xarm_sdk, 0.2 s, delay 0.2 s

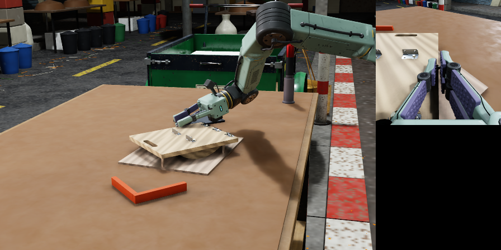R 824 72 56, 66 70 -26, 73 -68 0, 6. Base. Camera 386 1511 483, 27 -92 -28, -96 -27 -2
arm.set_servo_cartesian([823.6, 71.7, 56.4, -179.1, -74.7, 46.0])
arm.set_gripper_position(41)
base.move(0.0, 0.0, 0.0)

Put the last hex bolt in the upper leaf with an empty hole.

arm.set_servo_cartesian([822.8, 71.3, 72.7, -179.3, -68.8, 46.7])
arm.set_gripper_position(3)
